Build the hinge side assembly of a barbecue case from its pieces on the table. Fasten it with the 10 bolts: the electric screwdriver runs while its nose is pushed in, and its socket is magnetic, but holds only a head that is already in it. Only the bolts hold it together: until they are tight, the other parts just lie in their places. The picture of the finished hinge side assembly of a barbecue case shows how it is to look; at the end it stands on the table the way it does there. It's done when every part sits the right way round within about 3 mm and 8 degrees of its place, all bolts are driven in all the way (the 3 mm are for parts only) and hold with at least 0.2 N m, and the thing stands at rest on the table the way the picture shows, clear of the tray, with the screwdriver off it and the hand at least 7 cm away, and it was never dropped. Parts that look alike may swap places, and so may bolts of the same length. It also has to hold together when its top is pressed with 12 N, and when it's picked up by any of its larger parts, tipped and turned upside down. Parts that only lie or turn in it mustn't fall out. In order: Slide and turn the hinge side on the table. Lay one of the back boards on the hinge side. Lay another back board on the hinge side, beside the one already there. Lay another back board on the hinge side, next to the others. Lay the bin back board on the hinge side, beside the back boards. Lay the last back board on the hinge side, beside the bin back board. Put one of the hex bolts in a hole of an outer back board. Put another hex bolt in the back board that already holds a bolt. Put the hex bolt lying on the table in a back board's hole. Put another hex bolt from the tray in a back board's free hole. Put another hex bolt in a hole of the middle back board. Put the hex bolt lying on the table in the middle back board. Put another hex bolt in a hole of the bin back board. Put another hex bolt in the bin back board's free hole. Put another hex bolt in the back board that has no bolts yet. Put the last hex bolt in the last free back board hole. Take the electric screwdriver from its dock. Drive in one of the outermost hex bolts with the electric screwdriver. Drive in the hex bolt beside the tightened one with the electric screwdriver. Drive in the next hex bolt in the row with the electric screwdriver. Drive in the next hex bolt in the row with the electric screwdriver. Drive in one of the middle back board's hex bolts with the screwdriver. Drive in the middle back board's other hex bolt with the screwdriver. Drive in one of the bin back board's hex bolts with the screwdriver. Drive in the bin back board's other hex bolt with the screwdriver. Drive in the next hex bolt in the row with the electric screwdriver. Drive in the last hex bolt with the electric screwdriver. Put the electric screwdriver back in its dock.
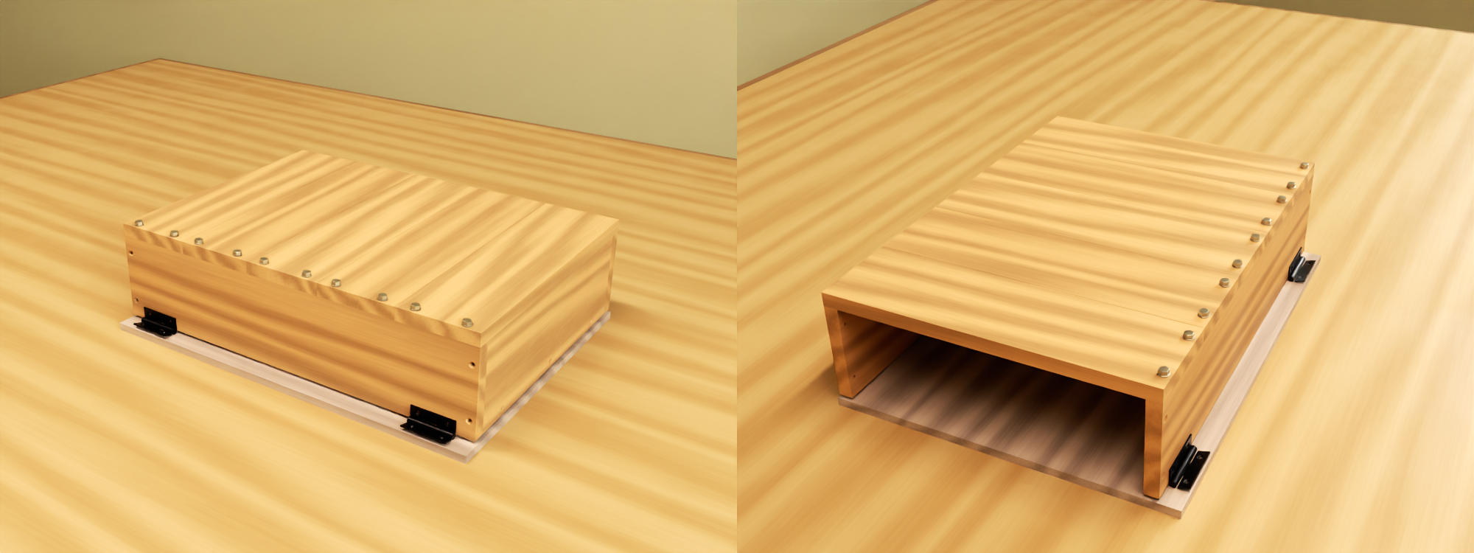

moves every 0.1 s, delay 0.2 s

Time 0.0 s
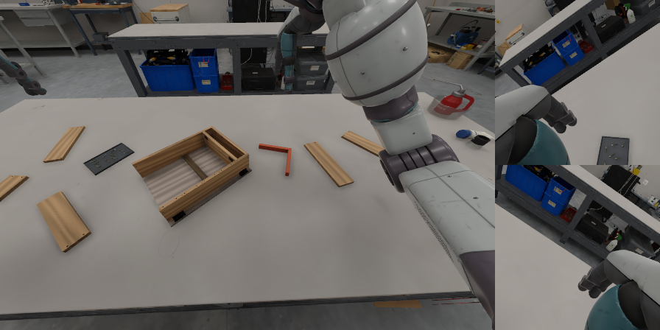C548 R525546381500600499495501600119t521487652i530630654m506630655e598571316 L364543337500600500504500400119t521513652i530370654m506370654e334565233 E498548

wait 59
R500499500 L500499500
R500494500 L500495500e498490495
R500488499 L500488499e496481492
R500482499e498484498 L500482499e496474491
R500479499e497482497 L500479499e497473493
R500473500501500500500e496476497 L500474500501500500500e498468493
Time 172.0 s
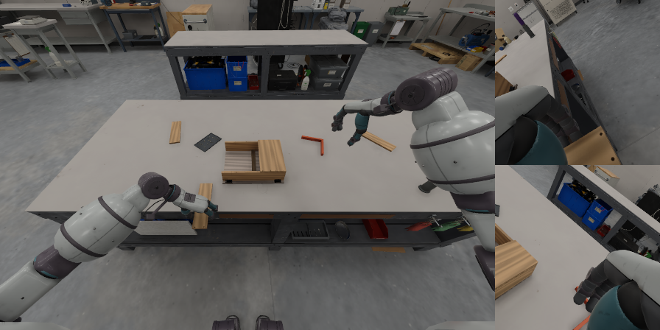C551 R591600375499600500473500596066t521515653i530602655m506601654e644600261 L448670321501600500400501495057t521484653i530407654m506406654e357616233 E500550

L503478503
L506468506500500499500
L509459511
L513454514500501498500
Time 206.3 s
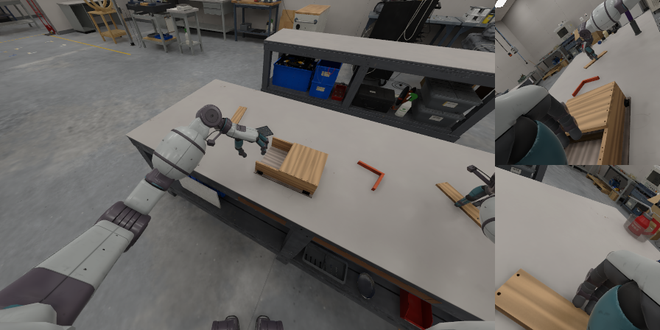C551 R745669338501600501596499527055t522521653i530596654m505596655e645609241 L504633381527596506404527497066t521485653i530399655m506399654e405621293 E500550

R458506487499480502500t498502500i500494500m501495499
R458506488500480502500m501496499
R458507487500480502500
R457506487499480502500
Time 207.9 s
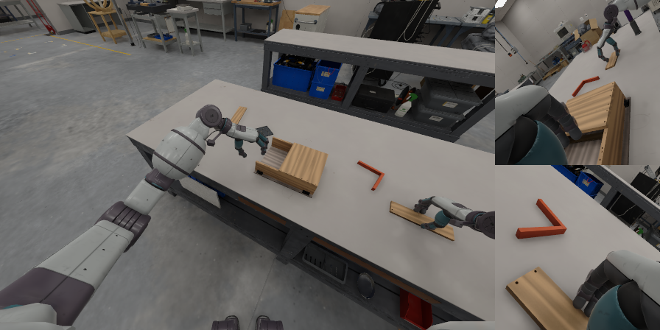C550 R680668319501600502522498598048t522524653i528594655m506592654e640610184 L504633381527596507404527497066t521485653i530399655m506399654e405621293 E500550

R457505487498479502500t501507499i501492499m500497499
R457505487498479502500t501507499i501492499m500497499
R457506486499479502500t501507499i501492499
R457505486499479502500
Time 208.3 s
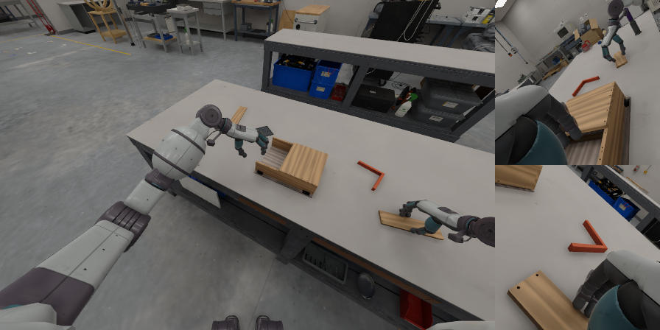C550 R663667314501600502494498600045t521526652i528593654m505591654e642605178 L504633381527596507404527497066t521485653i530399655m506399654e405621293 E500550

R457505486498479502500
R457505486498479501500
R457505487499480501500
R457505486499480501500
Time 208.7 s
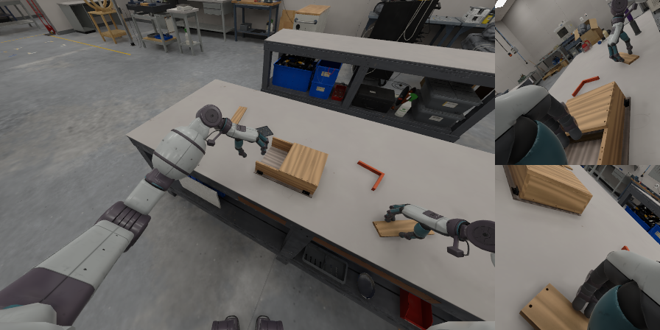C550 R647667309500600501467499594044t520526652i529591654m505590654e643601174 L504633381527596507404527497066t521485653i530399655m506399654e405621293 E500550

R457504486499479501500
R457504486498479501500
R457504487498480501500
R457504487499480501500
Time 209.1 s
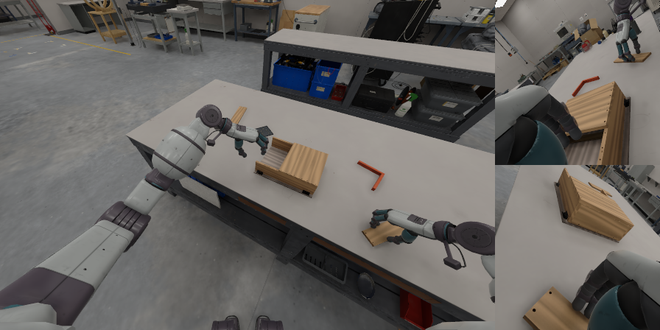C550 R630667304500600501443499582044t520526652i529590654m505590654e644598173 L504633381527596507404527497066t521485653i530399655m506399654e405621293 E500550

R457504487499479501500
R459504487499480501500
R463504488499482501500
R470504490499485501500
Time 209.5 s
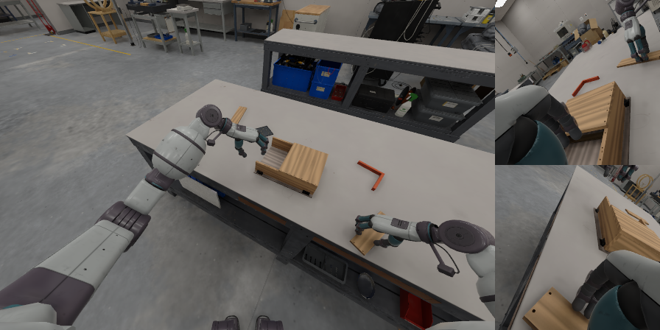C550 R613667299500600501423499564044t520525652i529589654m506589653e647596175 L504633381527596507404527497066t521485653i530399655m506399654e405621293 E500550

R478504492499489501500
R487503495499493501500
R493503497
hold
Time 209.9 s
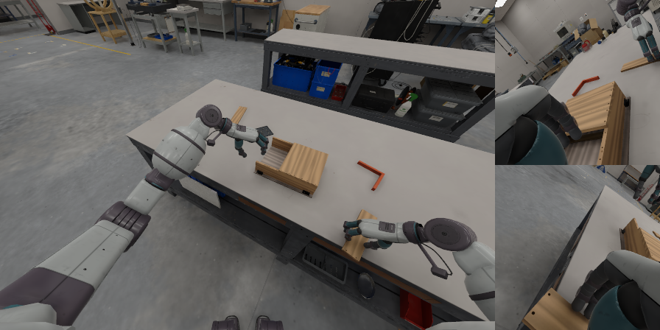C551 R605667296499600501414499551043t519525652i529588654m506589653e649594177 L504633381527596507404527497066t521485653i530399655m506399654e405621293 E500550

hold
hold
Re495507499
hold
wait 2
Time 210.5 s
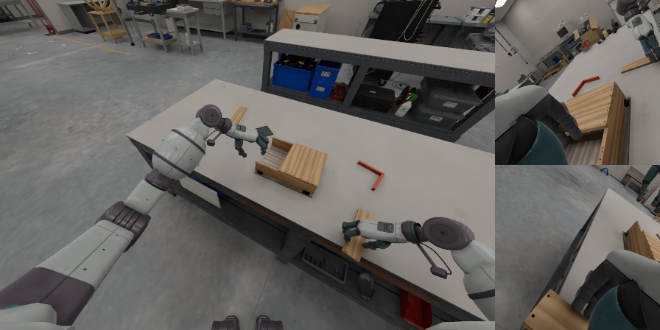C551 R604667296499600500414499550043t519525652i529588654m506588653e648596178 L504633381527596507404527497066t521485653i530399655m506399654e405621293 E500550

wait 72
R499501499t503507499i501498499
R500498499t503503500i501501500m500501500
R501495500t502497501i500506501m500506501
R501494500t501498501i500503501m500503501
R500494500t500494501i500506501m500505501
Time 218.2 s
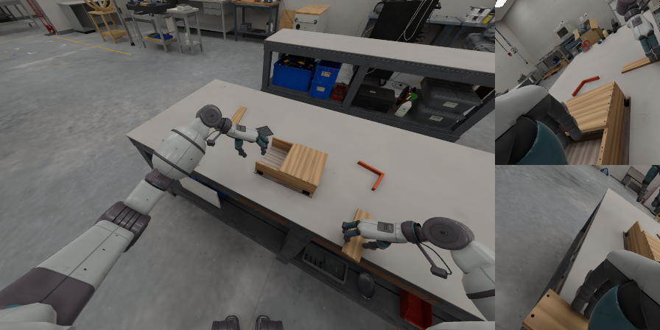C551 R604667296499600500414499550043t521526652i530589654m506589654e648595177 L504633381527596507404527497066t521485653i530399655m506399654e405621293 E500550

R500494500t500493500i500507500m500506500
Rt500490500i500510500m500510500
R500498500t500491500i500509500m500509500
hold
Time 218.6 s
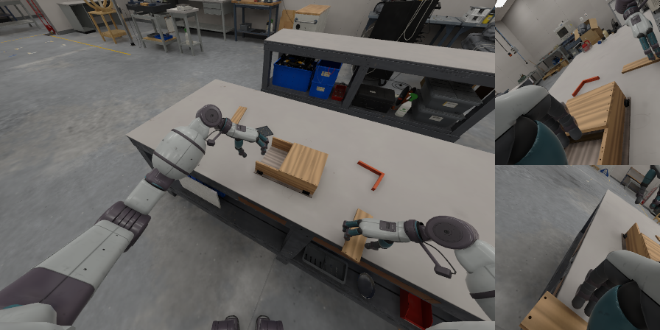C551 R604664296499600500413499550057t521520653i530597655m506597654e648595177 L504633381527596507404527497066t521485653i530399655m506399654e405621293 E500550

R500500500
hold
hold
R502500502500501500500
R505501507500503500500
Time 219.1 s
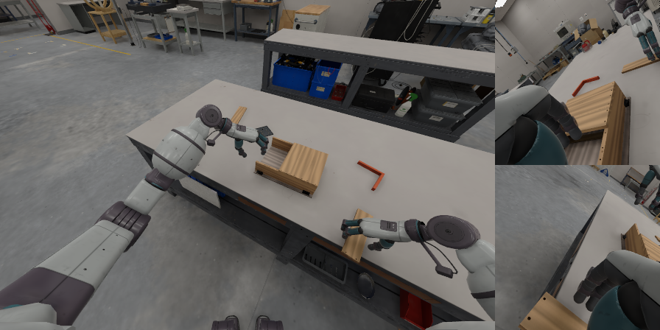C551 R604664296499600500413499550071t521512653i530604655m505604654e648595177 L504633381527596507404527497066t521485653i530399655m506399654e405621293 E500550

R510501513500505500500
R516501519500507500500
R518503521500508500500
R514506518500507500500
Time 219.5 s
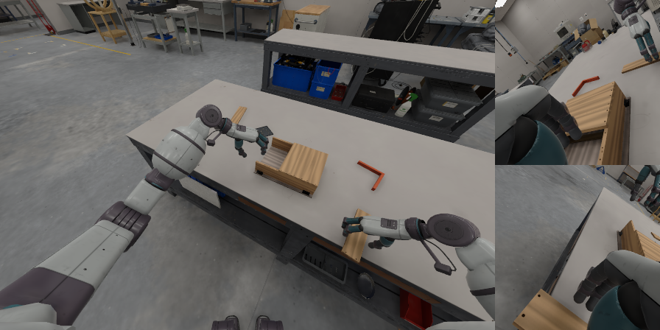C550 R607664300498600500416499554071t521512653i530604655m506604654e649596180 L504633381527596507404527497066t521485653i530399655m506399654e405621293 E500550

R509509511500504499500
R504509505
R501507501
hold
